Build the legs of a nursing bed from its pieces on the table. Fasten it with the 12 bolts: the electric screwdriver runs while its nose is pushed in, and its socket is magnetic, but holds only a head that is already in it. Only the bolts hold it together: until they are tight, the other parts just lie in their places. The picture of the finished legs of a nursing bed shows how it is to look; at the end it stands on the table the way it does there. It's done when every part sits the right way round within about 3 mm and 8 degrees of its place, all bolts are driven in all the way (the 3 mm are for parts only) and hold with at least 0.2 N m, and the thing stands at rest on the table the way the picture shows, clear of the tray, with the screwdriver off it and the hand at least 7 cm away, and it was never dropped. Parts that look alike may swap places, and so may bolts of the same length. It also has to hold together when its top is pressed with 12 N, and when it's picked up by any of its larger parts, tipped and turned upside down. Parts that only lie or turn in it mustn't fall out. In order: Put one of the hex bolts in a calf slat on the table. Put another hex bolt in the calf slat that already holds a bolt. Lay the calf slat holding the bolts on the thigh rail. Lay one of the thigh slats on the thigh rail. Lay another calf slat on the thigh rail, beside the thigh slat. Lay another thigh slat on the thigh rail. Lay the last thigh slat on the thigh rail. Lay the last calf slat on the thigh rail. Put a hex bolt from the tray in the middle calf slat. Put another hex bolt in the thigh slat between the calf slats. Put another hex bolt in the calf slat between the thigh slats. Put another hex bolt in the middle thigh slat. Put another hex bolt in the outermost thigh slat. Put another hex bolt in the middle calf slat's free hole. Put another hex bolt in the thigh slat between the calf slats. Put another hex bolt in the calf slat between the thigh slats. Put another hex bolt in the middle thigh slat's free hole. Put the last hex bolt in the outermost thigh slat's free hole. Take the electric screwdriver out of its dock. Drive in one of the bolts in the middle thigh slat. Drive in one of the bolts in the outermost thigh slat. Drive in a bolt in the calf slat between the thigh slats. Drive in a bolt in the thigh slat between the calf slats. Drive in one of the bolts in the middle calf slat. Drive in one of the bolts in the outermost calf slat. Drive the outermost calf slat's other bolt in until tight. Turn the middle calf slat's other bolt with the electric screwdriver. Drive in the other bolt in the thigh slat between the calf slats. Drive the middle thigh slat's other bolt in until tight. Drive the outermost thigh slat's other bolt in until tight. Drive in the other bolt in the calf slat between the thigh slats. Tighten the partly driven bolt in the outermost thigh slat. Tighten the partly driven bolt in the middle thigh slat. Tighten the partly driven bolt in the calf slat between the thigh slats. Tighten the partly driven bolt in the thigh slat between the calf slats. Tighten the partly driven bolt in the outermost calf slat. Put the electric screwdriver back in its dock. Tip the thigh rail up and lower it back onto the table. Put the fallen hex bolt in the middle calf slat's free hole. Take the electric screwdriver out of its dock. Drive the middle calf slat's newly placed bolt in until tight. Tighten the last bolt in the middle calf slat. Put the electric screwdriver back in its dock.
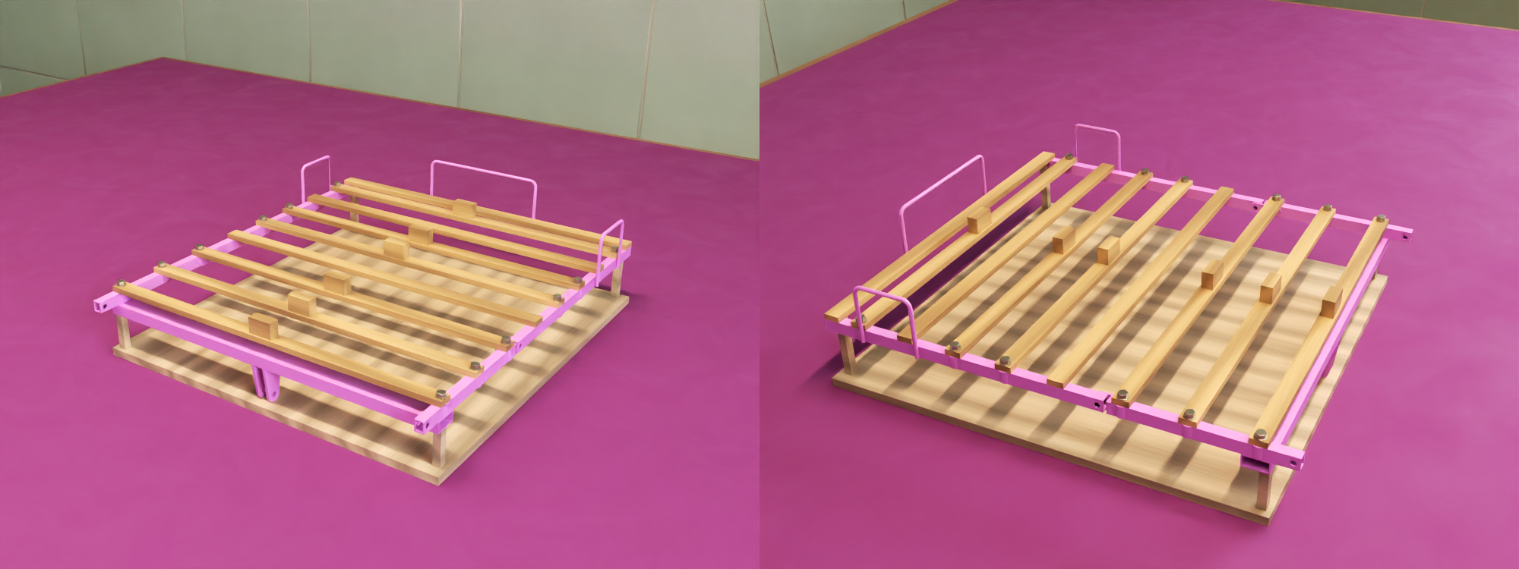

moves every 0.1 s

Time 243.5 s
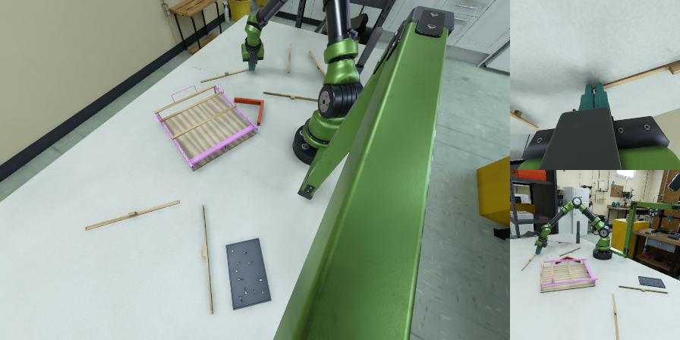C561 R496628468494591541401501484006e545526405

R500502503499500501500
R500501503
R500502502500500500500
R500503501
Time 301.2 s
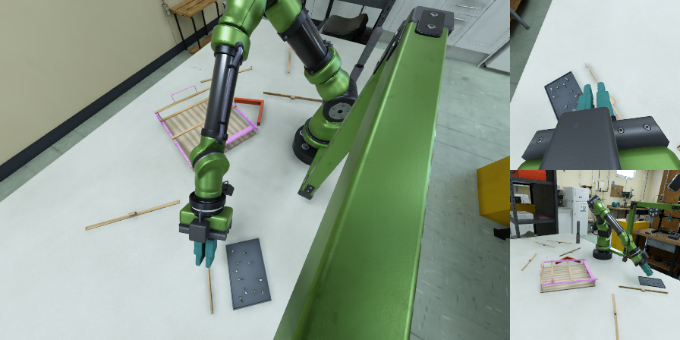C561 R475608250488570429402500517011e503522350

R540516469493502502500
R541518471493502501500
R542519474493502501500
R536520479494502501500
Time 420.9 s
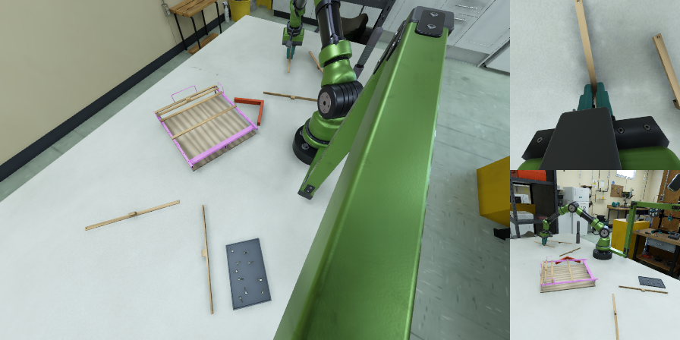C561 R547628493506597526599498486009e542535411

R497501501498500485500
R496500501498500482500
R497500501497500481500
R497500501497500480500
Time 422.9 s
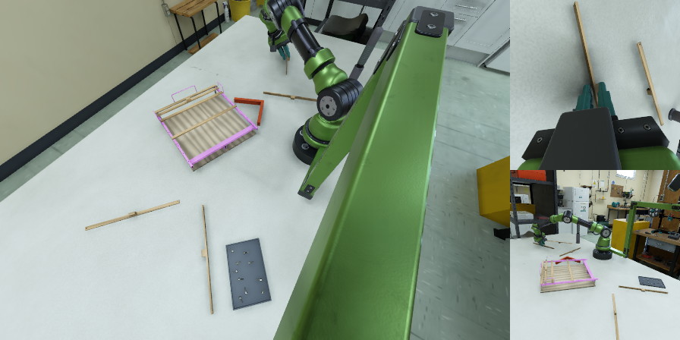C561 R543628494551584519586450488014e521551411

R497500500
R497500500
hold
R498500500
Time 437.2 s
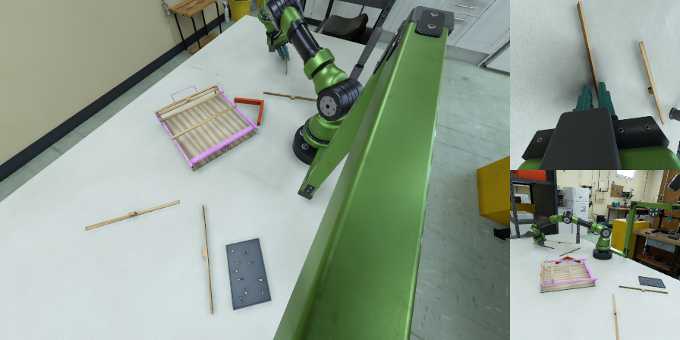C561 R542628494551584519586450488014e520551411

R500484491497505502517
R504476479495512504500
R508473470492518507500
R509475466490523510500
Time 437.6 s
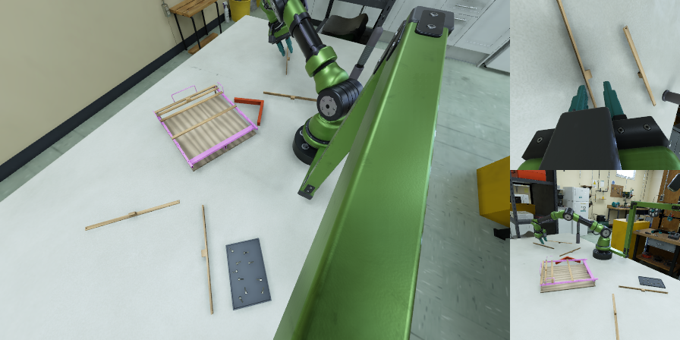C561 R543620488550586509586453480031e522545409

R509479468489527512500
R507483473489528513500
R506487480490528514500
R504491487491528515500
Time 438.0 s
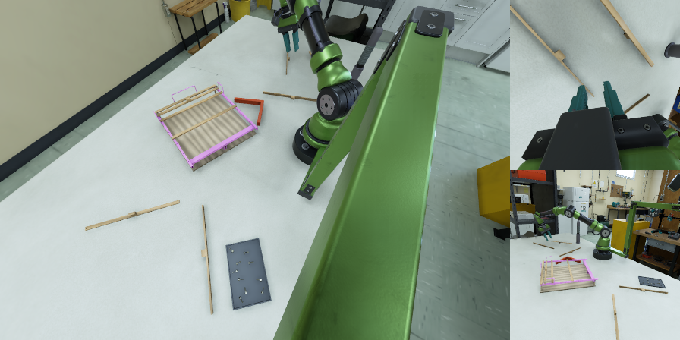C561 R546611476531593480581463454031e531542412

R503494491493528516500
R502496495495527516500
R502496498496527516500
R503498500497527516500
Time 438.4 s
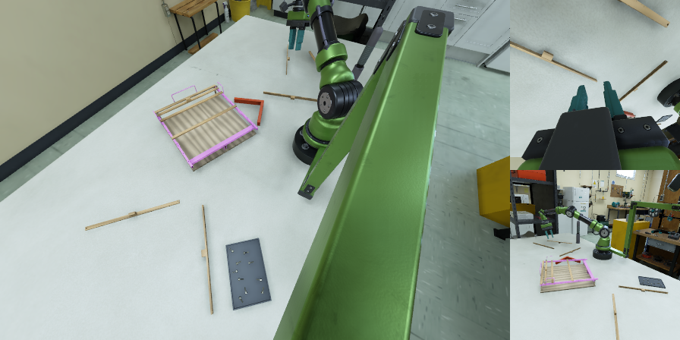C561 R547608472493593465561476425031e543543416

R503500503499527517500
R502501508501527517500
R503504514502528516500
R503509520503528516500
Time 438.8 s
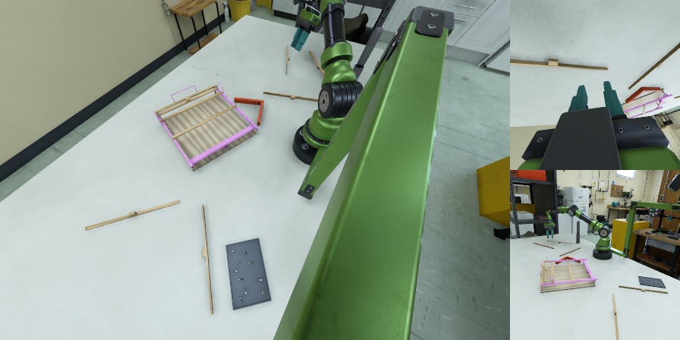C561 R548609475462588472535486407031e552542417

R504515527504527516500e510512506
R503520533506526515500e503522510
R502524533506521511500
R500526526505515508500
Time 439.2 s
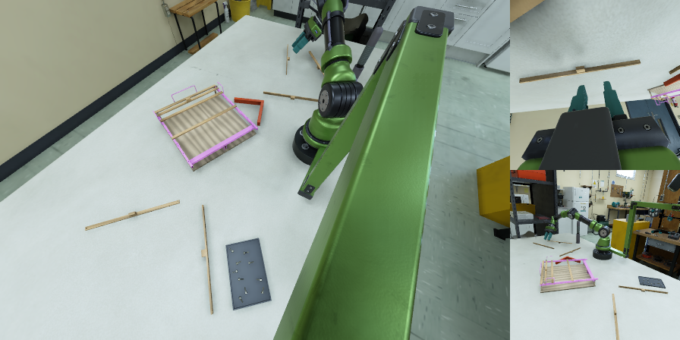C561 R549617488436577500497497400031e556550420

R499523517503509504500e499519506
R497517508
R496510502
R498505500501500500500e495503501
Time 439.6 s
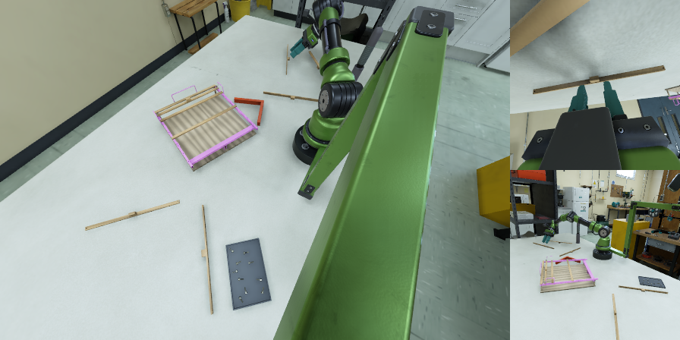C561 R548624493433574507489499401031e556555422

hold
hold
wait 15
R499501500
R498502500
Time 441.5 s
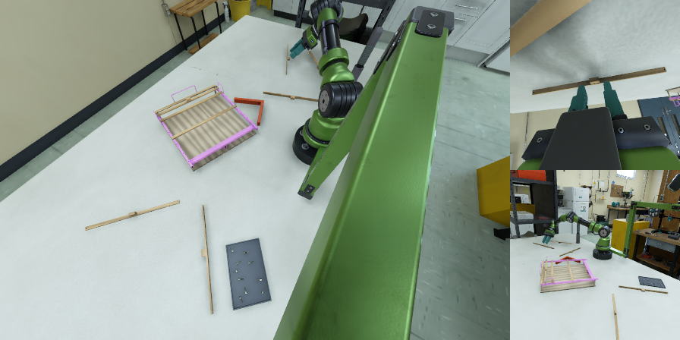C561 R548624493433574507489499401031e555556422

R496505500
R494507500
R494507500
R494506500
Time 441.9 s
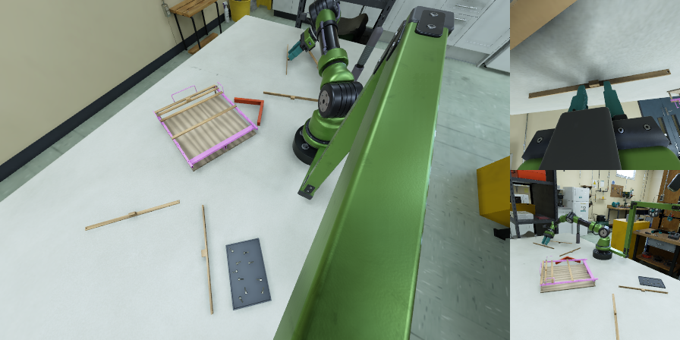C561 R546627493433574507489499401031e553557422

R496505500
R497504501
hold
hold
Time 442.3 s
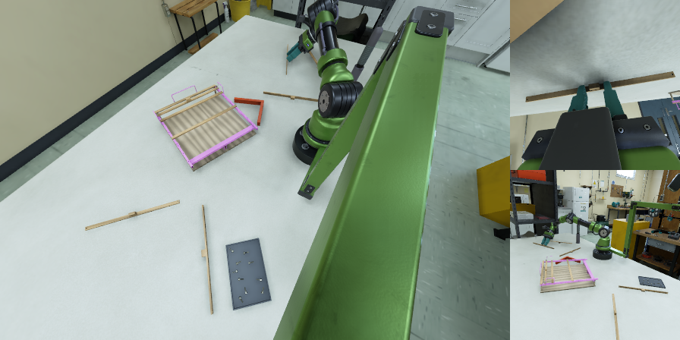C561 R545629493433574507489499401031e553558423

R500500500501500500469
hold
hold
hold
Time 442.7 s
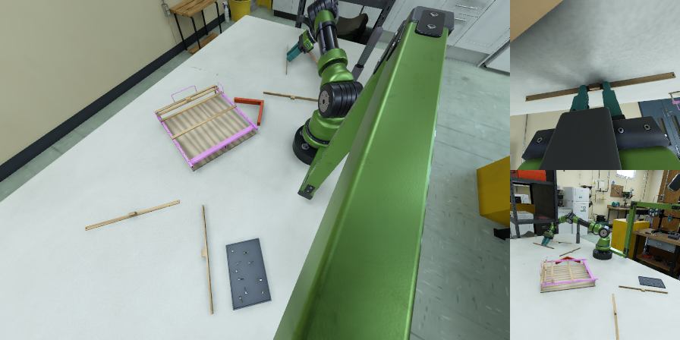C561 R544629493433574508489500401020e553557423

hold
hold
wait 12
R499497500
R498492500499500499500
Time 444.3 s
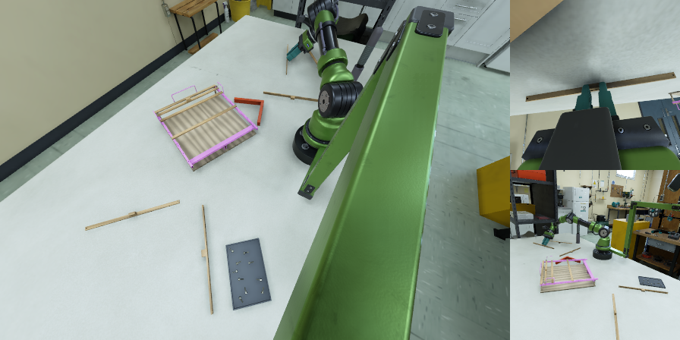C561 R544628493433574508489500401017e553557423

R492485498499501498500
R483478496499502496500
R473476493499504492500
R463478490498505489500
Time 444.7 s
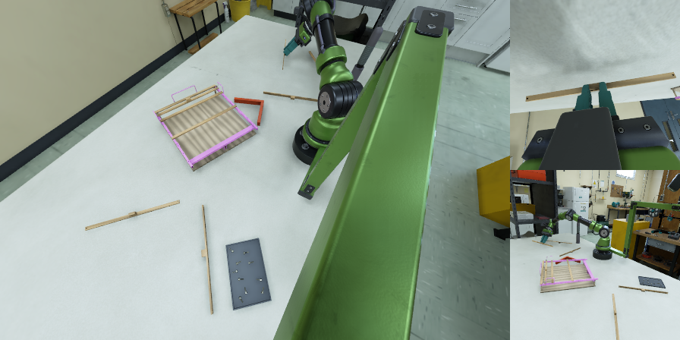C561 R540621492437577508486500401017e544549419

R456481486498506488500
R454482484497506487500
R454483481497507487500
R454485479497507487500e455489467
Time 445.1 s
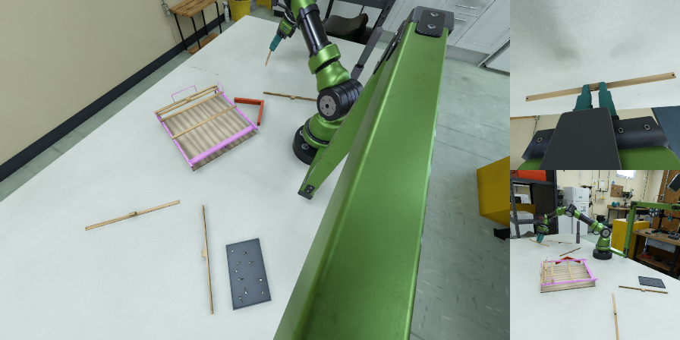C561 R519613484455589511476500403017e524538406

R456488477496507487500
R458490476496506488500
R460491474496506488500
R460493471495507487500
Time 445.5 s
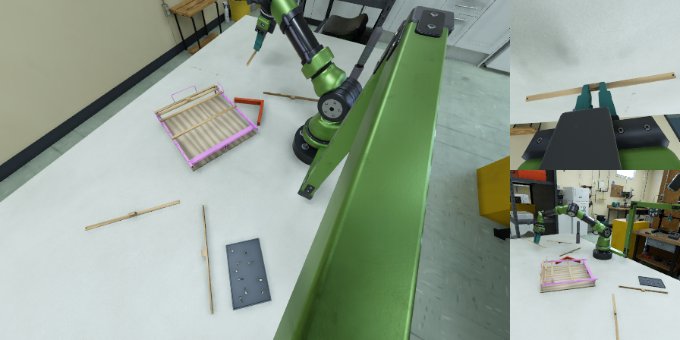C561 R503608475471595510468500405017e509536393

R460494468494508487500
R461493466494508487500
R463493463493507487500e477511475
R464494460493507487500
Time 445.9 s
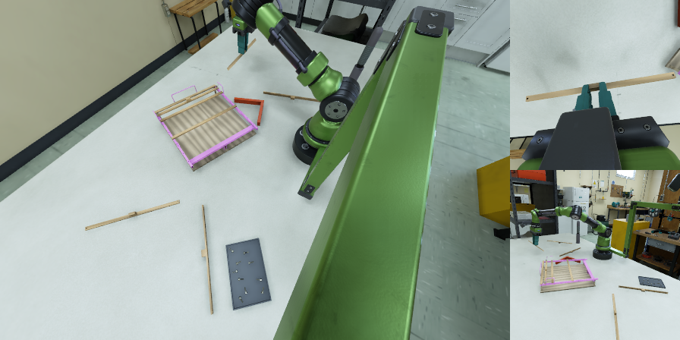C561 R485605459493600503456500410017e498540381

R466495459493508487500
R468496460493507488500
R470496459492507488500
R471496457491508488500
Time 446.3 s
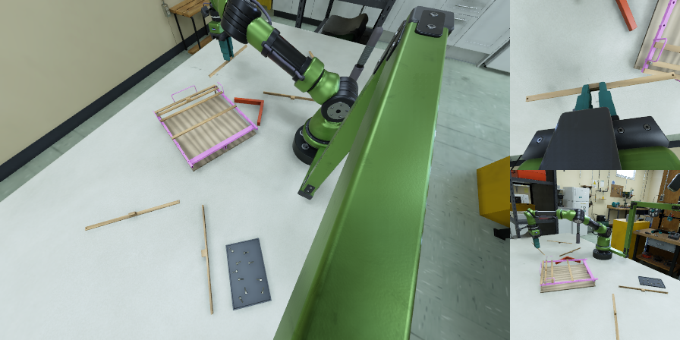C561 R471603442512599493447500416017e492544373

R472496455491508487500
R474496453490508487500
R476498451490508488500
R479499451490508489500
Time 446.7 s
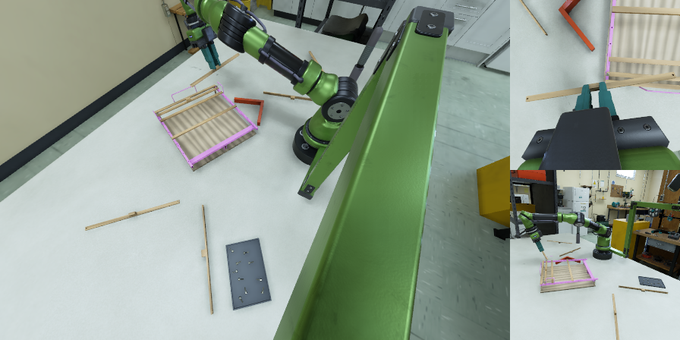C561 R461601425527594480438501422017e489548372

R481501450489507489500
R481502448489508489500e501503505
R483504446488509489500e502500507
R487505445488508490500
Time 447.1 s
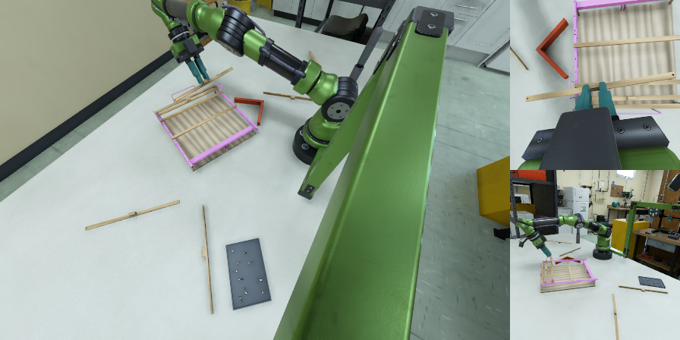C561 R453602403538585463429501429017e489550373

R490509447488508490500
R493513450489507490500e500502502
R495516461491506492500
R497520474494504496500e497507498
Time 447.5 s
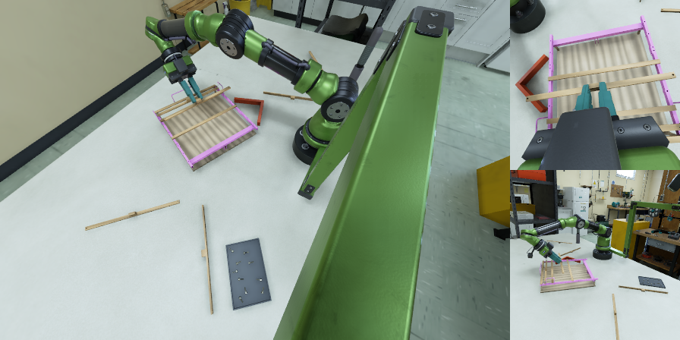C561 R449607380545570444422501438017e488552372

R499520486496502498500
R500515495
R500509499e499503501
R500504500
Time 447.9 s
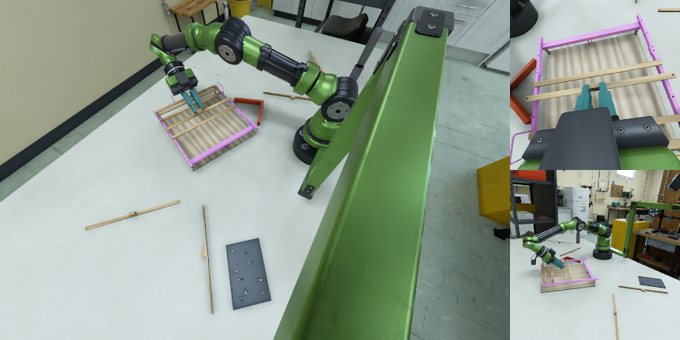C561 R448614376546567441421501439017e487554372

hold
hold
hold
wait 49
R500501500
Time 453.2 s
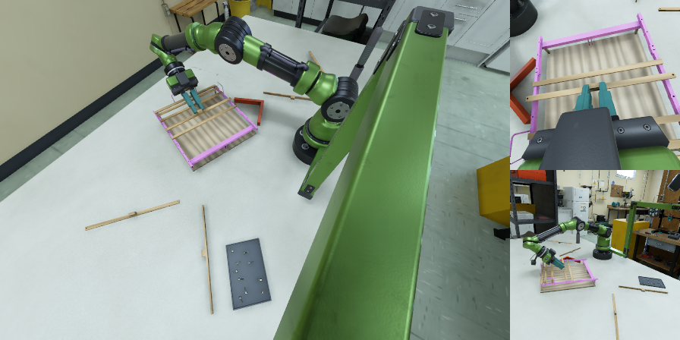C561 R448614376545567441421500439017e487554372

R500502500
R500504500499500499500
R500506500
R500507500498500499500
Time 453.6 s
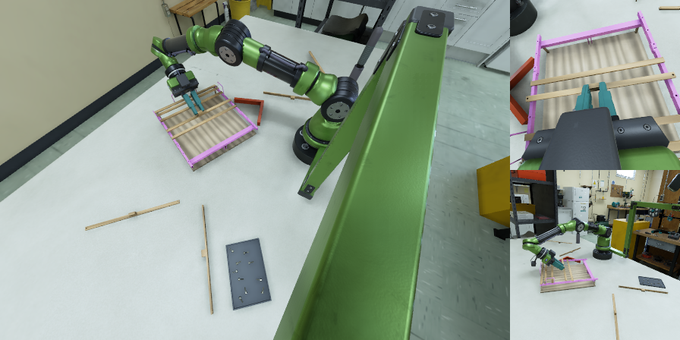C561 R448615376546566441421501439017e487556373

R500506500
hold
R500501500500500500515
R500501500500500500513
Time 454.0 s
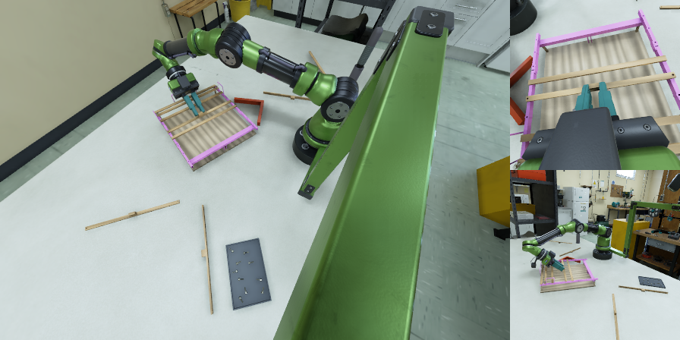C561 R448617376546565440421500439017e487558374

hold
hold
hold
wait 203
R500499500
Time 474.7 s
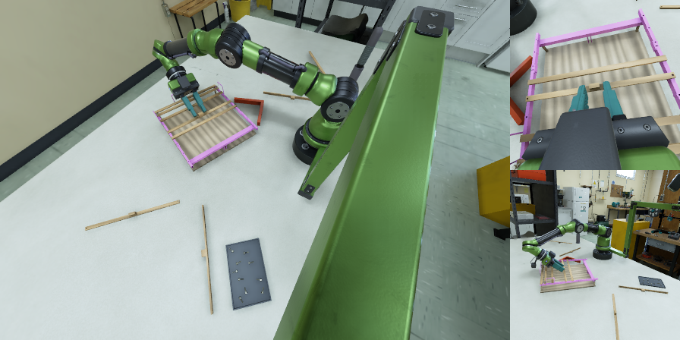C561 R448617376546565440421500439030e487558374

R500494500
R500487501
R500478504e507489509
R501474510501501501494
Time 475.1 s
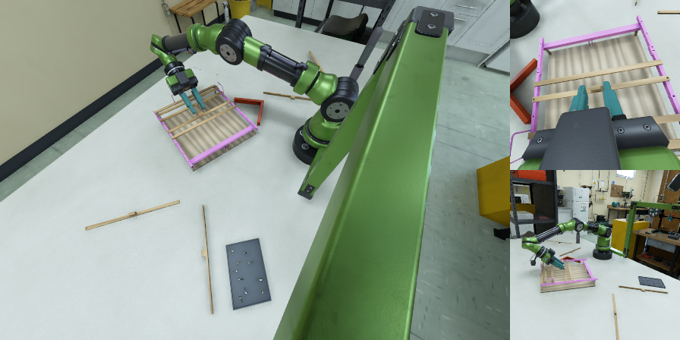C561 R448613376546565440421500439030e488555375

R505477520503502502500
R510483531504502502500
R514490542505503503504e514492521
R516495548506504504500
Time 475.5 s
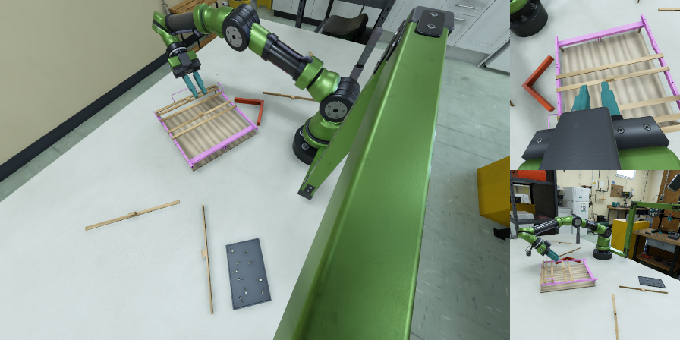C561 R452604389542570442419501442024e493550382

R518497550506504505500
R520498550506504504500
R523499547506503504500
R526500545506503504500
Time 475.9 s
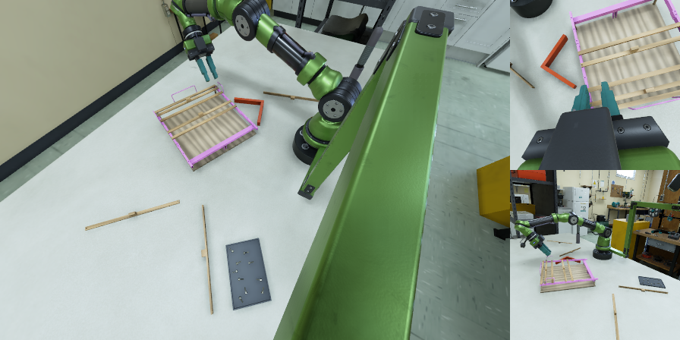C561 R460603410534577446415500447024e499548390

R528501544507504504500
R531502545507504503500
R533502544507504503500
R535502542507504504500
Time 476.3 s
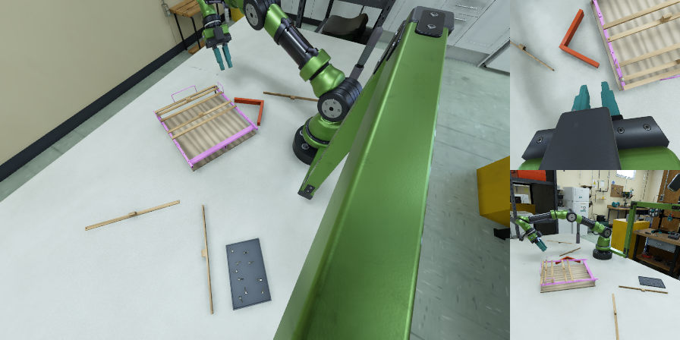C561 R473604429527584452412500452024e506545396

R537502540507504504500e522488514
R539502539507504503500
R541503537507503503500
R542503534507503503500
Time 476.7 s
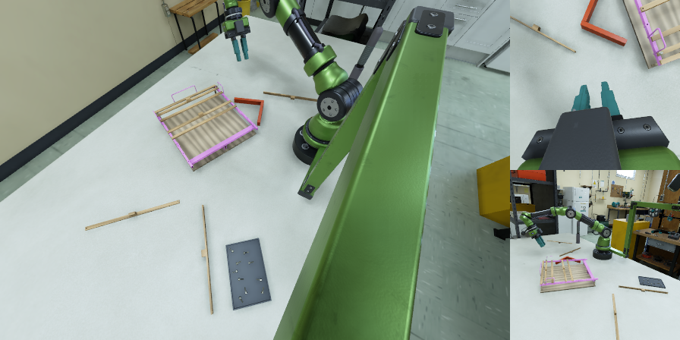C561 R488605444520589458410500456024e515540401

R542502532507504503500
R542501530506504503500
R544502528507504503500
R547504526507503503500
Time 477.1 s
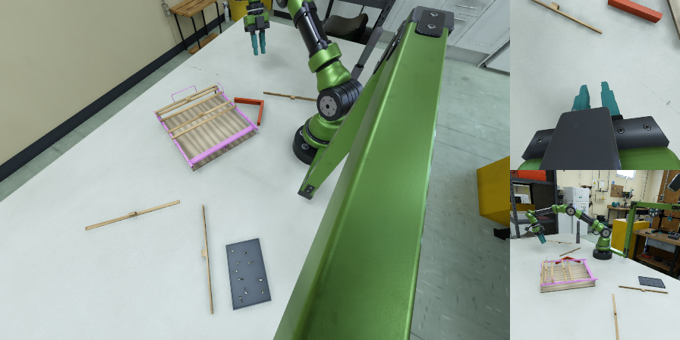C561 R508606459513594467407500462024e524536405

R548504523507503503500
R549505521507504502500
R548505518507504502500
R548506515506503502500e524491503
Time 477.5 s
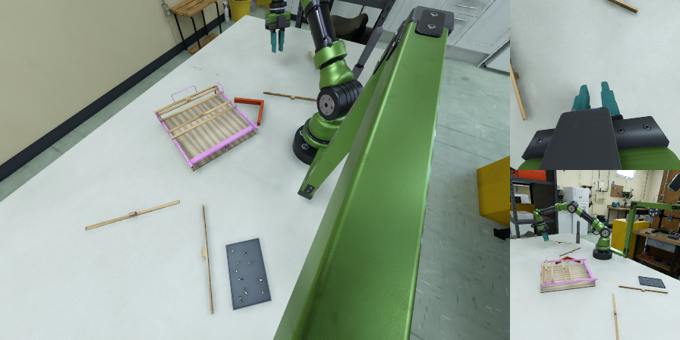C561 R529608468508597476406500467024e533533406

R550506513507503502500
R553506512507504502500
R553507510507504502500
R553508508507504502500
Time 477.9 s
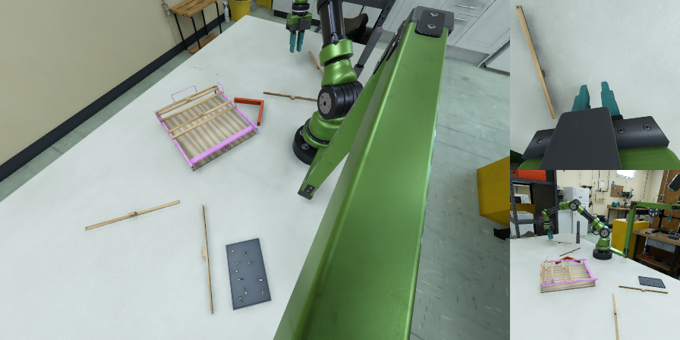C561 R551611473504599485404499472024e543530407

R553508505507504502500
R553509503507504501500
R549510501507503501500
R542513499506503501500e511501502
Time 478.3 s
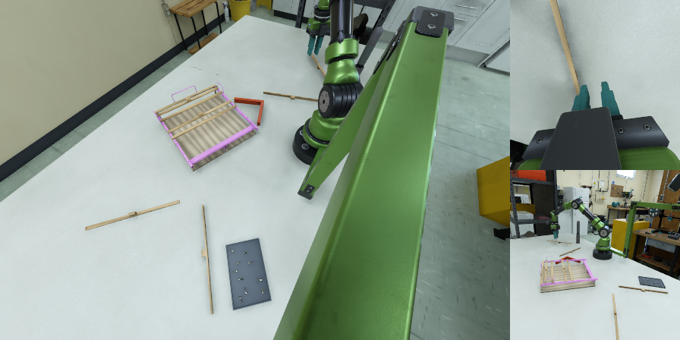C561 R570614474501600494403500477024e553528408

R529516498504502501500e502506505
R516518499
R507515499501500500500
R503511499e498504503
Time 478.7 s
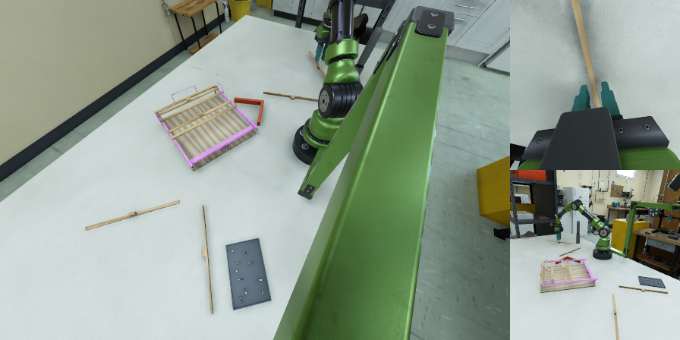C561 R581622474499600499402499479024e554530410

hold
hold
hold
hold
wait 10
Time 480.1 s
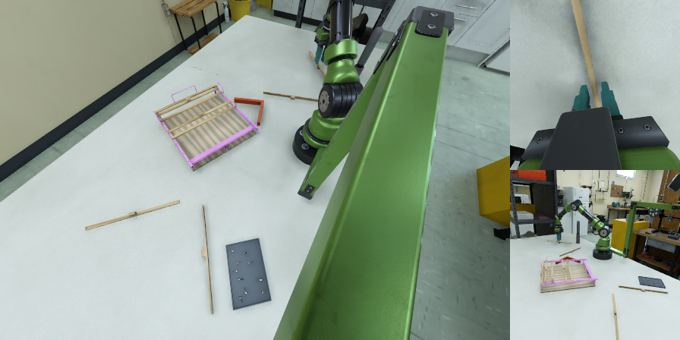C561 R581623474500600499402499479024e553531410

R500502500
R501504500
R501506500
R501509500501501500500
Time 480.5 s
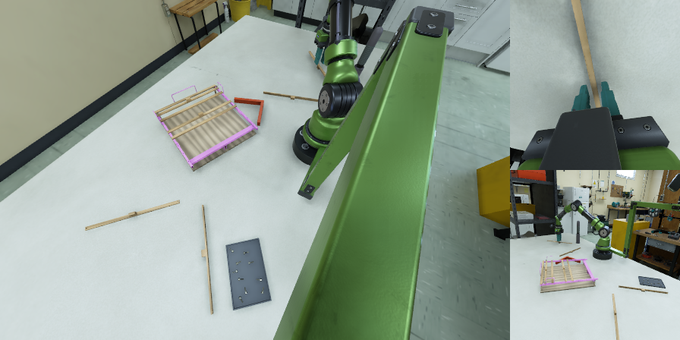C561 R582624474499600499402499479024e554532411

R501510500
R501508500
R501506500
R500505500
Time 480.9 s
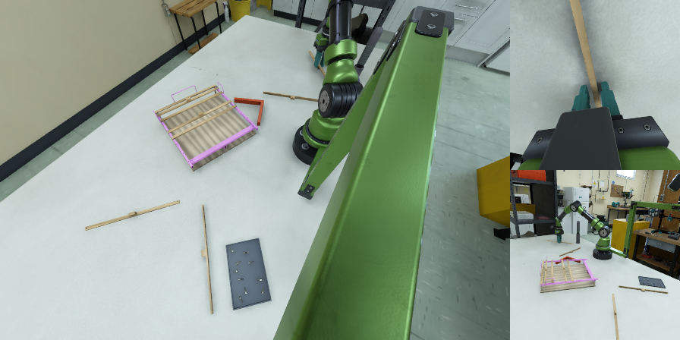C561 R582628474499600500402500480024e554533411

hold
hold
R500500500500500500476
hold
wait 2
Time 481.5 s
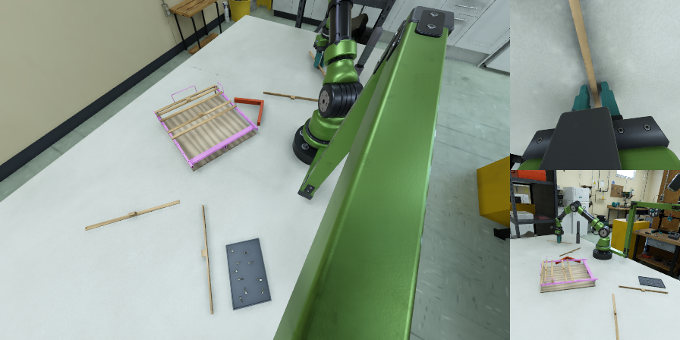C561 R582629474499600500402499480017e554533412

hold
hold
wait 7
R500500500499500502500
R500499500499500506500e504505504
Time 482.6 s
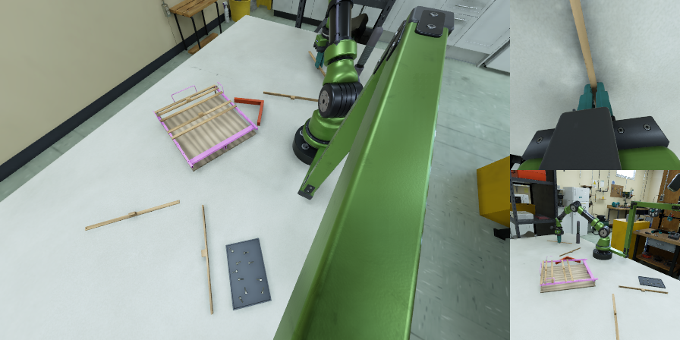C561 R582629474498600500402498479009e554534412

R501500500497500513500e511511507
R501500500496500520500e522518511
R501500500495500524500e529524513
R501500500495500525500e523533515
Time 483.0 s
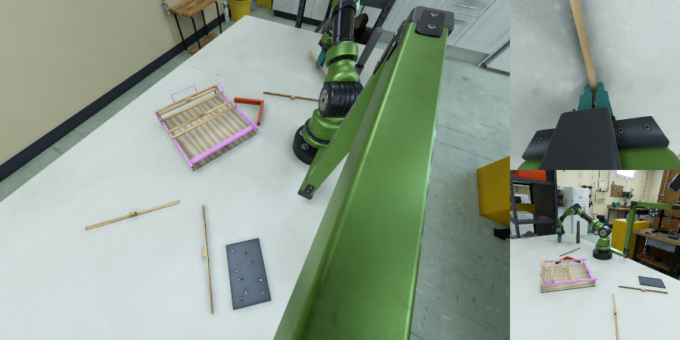C561 R582628474473596494406472480009e562541416

R502500500496500521500e513538516
R501500500497500515500e506533512
R500500501499499509515e503521507
R499500501500500504505
